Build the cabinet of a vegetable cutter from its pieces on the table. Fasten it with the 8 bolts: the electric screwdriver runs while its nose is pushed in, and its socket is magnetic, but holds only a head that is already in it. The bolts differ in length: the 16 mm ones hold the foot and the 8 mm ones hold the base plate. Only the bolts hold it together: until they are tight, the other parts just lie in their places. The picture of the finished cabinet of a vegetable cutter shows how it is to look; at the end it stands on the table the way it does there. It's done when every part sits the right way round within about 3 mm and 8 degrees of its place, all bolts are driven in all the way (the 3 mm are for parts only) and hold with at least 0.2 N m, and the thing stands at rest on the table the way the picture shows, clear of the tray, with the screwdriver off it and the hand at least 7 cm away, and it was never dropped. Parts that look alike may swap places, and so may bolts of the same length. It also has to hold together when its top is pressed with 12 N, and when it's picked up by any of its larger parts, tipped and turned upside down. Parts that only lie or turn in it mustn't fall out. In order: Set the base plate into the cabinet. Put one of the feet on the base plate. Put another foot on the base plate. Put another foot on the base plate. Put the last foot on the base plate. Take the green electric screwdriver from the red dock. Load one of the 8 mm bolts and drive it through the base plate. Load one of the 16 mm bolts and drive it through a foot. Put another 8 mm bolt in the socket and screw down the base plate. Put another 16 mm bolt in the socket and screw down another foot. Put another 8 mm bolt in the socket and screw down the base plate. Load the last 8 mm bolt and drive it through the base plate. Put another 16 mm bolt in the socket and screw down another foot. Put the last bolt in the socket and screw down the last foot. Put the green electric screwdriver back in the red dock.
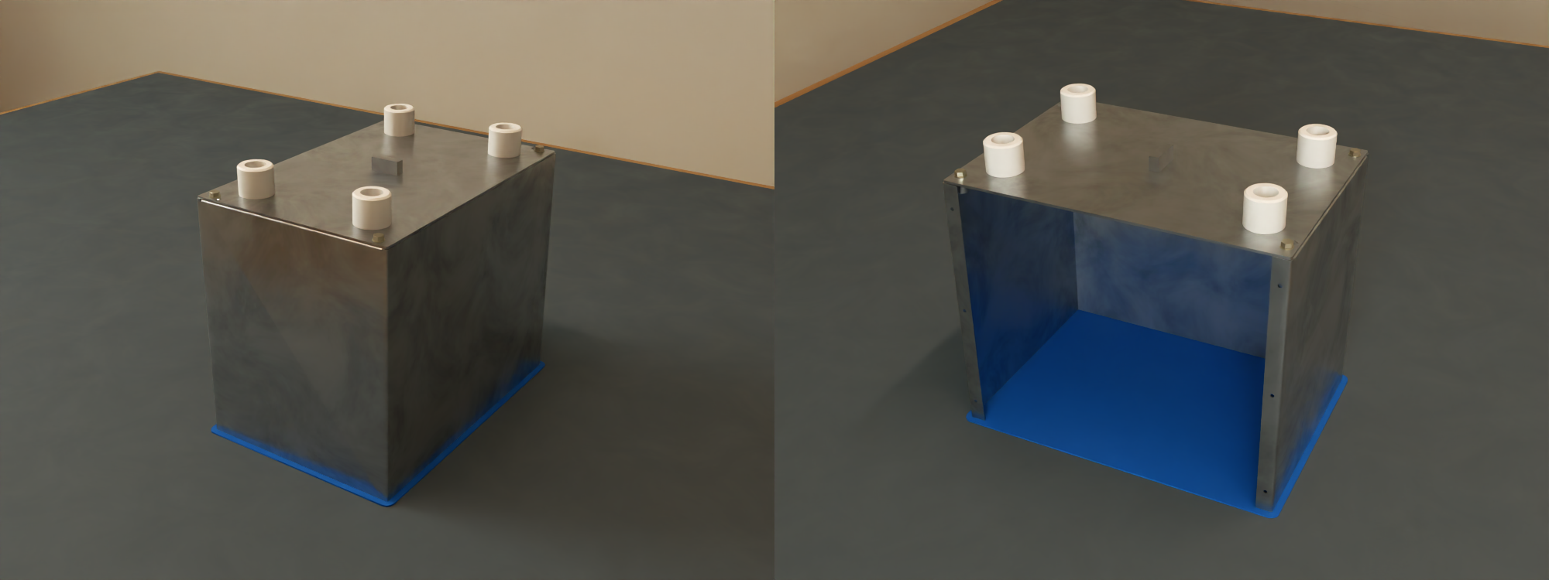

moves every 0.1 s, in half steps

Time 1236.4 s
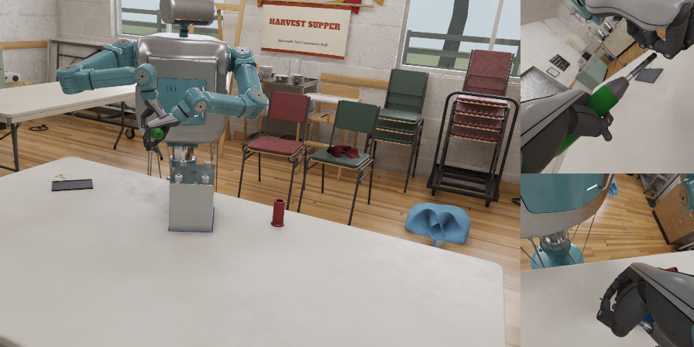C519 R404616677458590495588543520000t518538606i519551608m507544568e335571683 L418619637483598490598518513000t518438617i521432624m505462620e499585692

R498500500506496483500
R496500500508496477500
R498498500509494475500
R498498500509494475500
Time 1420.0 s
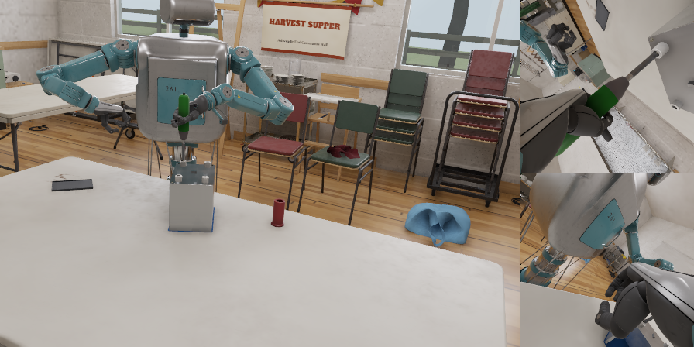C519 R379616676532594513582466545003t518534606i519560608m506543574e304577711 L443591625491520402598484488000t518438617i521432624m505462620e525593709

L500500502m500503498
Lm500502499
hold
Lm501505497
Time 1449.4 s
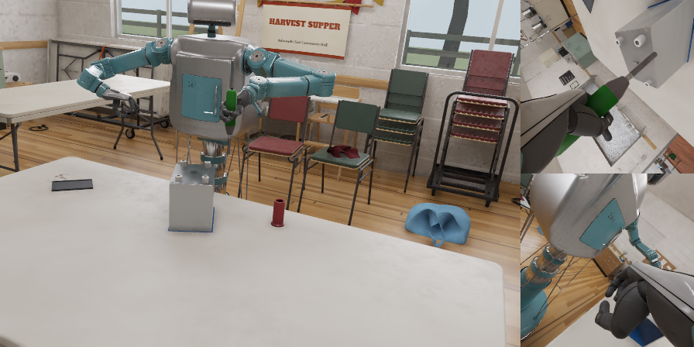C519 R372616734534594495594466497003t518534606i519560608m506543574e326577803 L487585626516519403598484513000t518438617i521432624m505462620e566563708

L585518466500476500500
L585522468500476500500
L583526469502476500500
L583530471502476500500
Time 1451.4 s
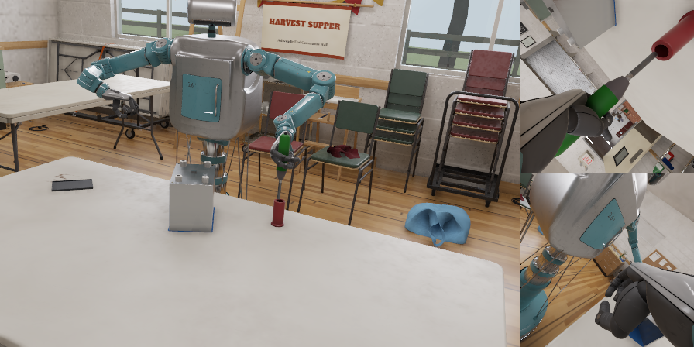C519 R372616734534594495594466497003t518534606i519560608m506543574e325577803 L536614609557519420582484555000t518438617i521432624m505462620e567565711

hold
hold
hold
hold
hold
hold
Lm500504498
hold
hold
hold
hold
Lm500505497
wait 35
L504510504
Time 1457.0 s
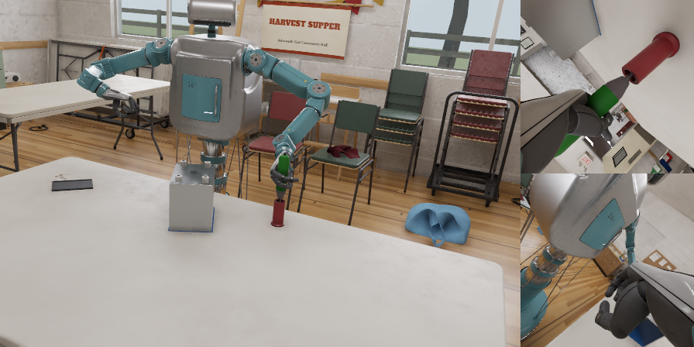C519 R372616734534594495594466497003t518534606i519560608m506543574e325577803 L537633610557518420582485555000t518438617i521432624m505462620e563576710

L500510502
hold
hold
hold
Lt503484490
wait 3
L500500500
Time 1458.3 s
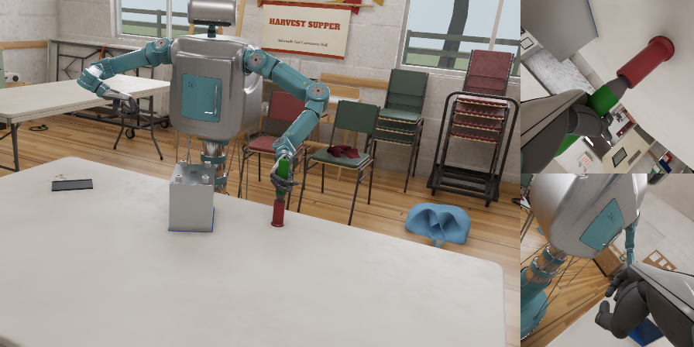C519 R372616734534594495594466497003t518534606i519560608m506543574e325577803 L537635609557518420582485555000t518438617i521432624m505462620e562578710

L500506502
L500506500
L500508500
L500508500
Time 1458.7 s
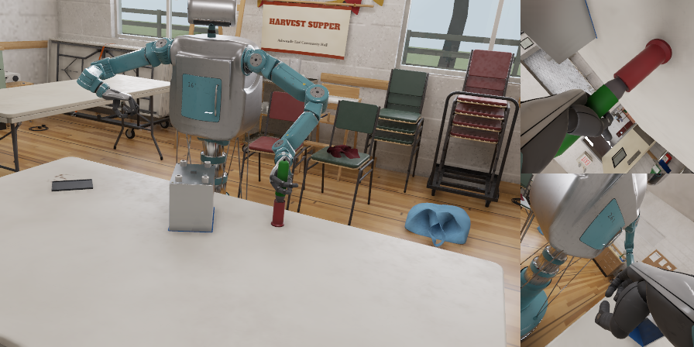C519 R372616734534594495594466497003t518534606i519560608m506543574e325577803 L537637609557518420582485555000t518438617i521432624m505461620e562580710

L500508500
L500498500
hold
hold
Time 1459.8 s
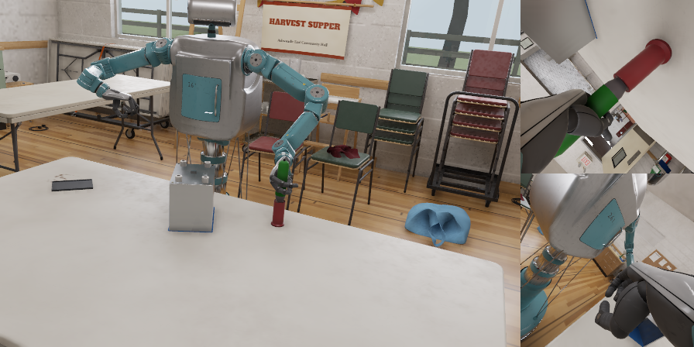C519 R372616734534594495594466497003t518534606i519560608m506543574e325577803 L537637610557518420582485555000t518438617i522432624m505461620e562580710

Lt500501500i499500500m500499500
Lt500501500i499499500
L502500500t500501500i499499500m500498500
Lt499502500i500499499m500497500
Lt499507501i500496500m500494501
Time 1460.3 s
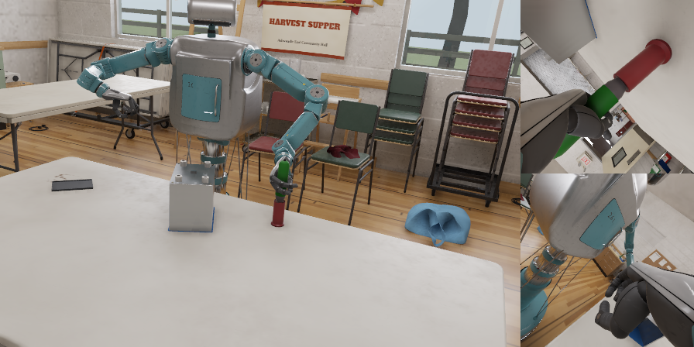C519 R372616734534594495594466497003t518534606i519560608m506543574e325577803 L537637610557518420582485555000t519440617i521429624m505459620e562580710

Lt497528506i500488501m500482504
Lt497540506i500479500m500468504
Lt497538505i499478500m500472503
Lt498527502i499483500m499479502
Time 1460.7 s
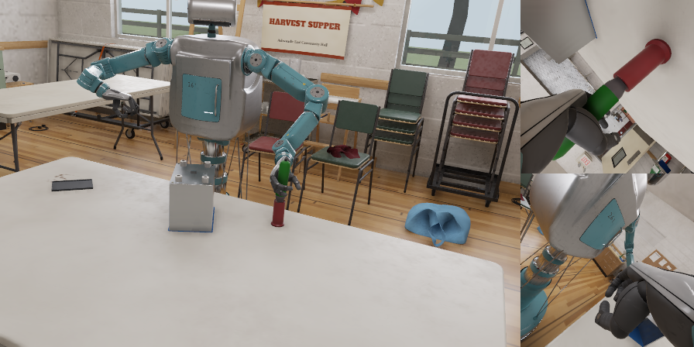C519 R372616734534594495594466497003t518534606i519560608m506543574e325577803 L537637610557518420582485555041t516475623i521409625m505431624e562580711

Lt499520501i500486499m499480501
Lt500518501m499480501
Lt500516500m500482500
hold
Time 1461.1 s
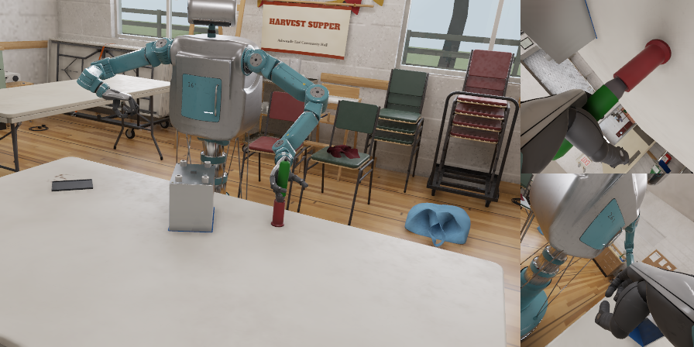C519 R372616734534594495594466497003t518534606i519560608m506543574e325577803 L537637610557518420582485555084t515500625i521395624m504406625e562580710

Li500499500
hold
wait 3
Li500502501
Li500503501
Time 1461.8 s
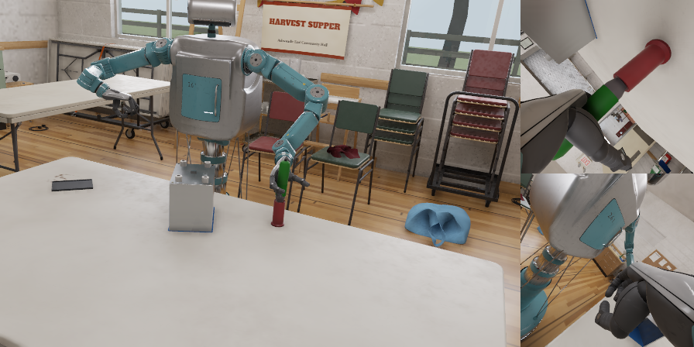C519 R372616734534594495594466497003t518534606i519560608m506543574e325577803 L537637610557518420582485555091t515504624i521395624m504402625e562580710

Li500504501
Li500504501
Li500504500
hold
Li500502500
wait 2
L495500507
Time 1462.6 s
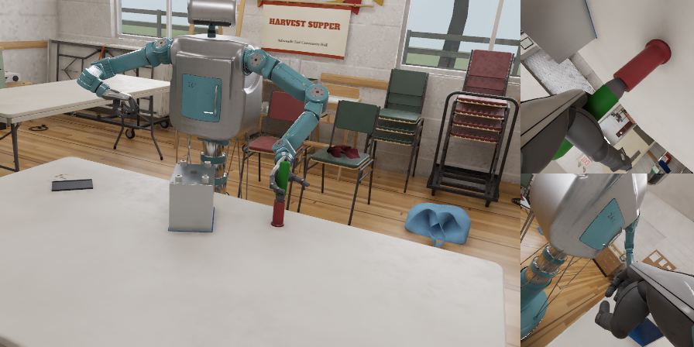C519 R372616734534594495594466497003t518534606i519560608m506543574e325577803 L537637610557518420582485555088t515504624i521402625m504402625e562580710

L481500526
L471500543
L465500550
L464502552
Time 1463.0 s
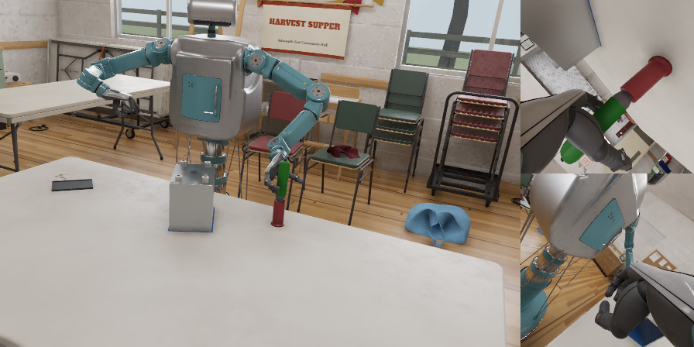C519 R372616734534594495594466497003t518534606i519560608m506543574e325577803 L533636616557518420582485555088t515505624i521402625m504402625e563579712

L462502553
L462500555500500498500
L462496555
L465484550
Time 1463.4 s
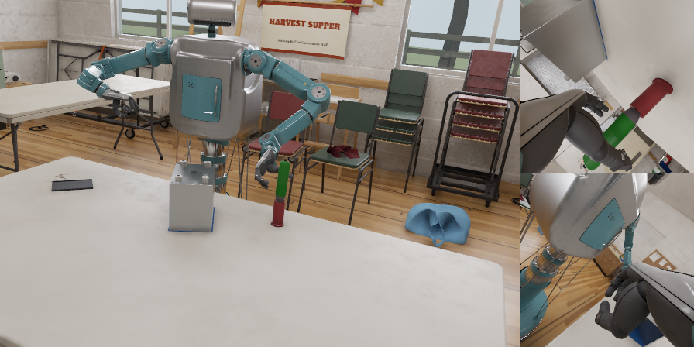C519 R372616734534594495594466497003t518534606i519560608m506543574e325577803 L524636629557518420582484555088t515505624i521402625m504402625e564579714

L472458539
L481432526
L491414513
L498412502
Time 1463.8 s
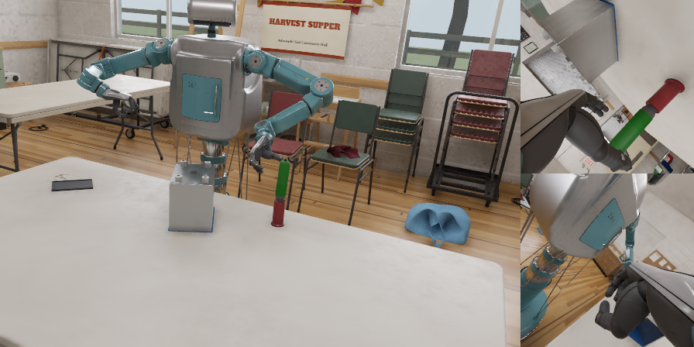C519 R372616734534594495594466497003t518534606i519560608m506543574e325577803 L520624636557518420582484555088t515505624i521402625m504402625e567571714

L500426500
L500448500
L500472500
hold
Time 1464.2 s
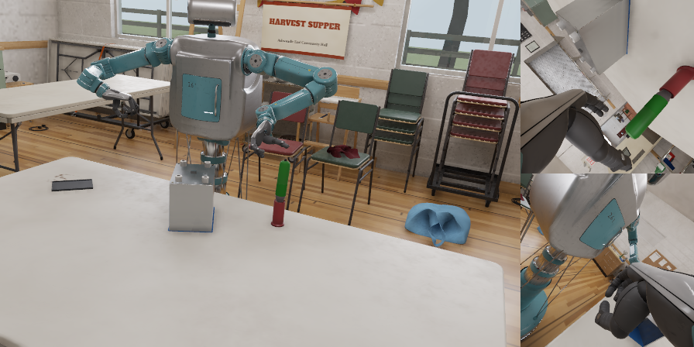C519 R372616734534594495594466497003t518534606i519560608m506543574e325577803 L520612636557518420582484555088t515505624i521402625m504402625e569562713

hold
hold
hold
hold
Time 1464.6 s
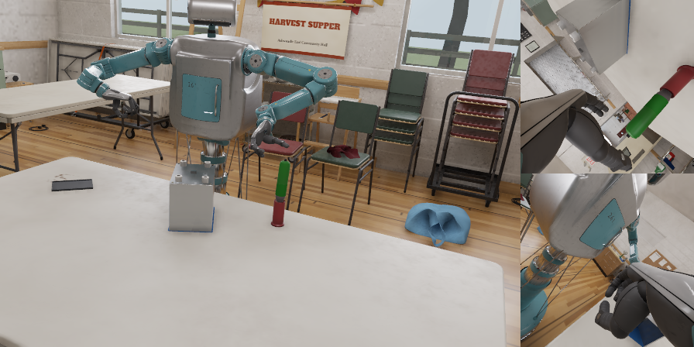C519 R372616734534594495594466497003t518534606i519560608m506543574e325577803 L520612636557518420582484555088t515505624i521402625m504402625e569562713

hold
hold
hold
hold
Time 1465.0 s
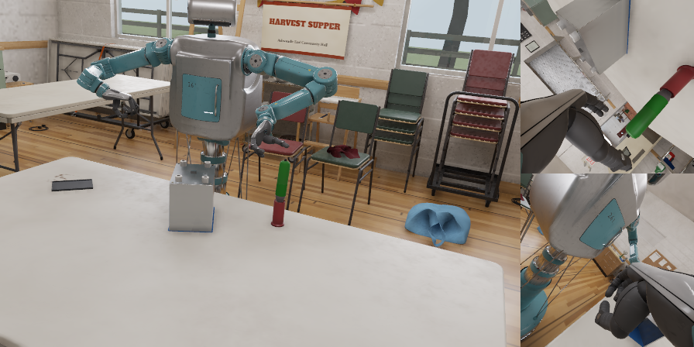C519 R372616734534594495594466497003t518534606i519560608m506543574e325577803 L520612636557518420582484555088t515505624i521402625m504402625e569562713

done
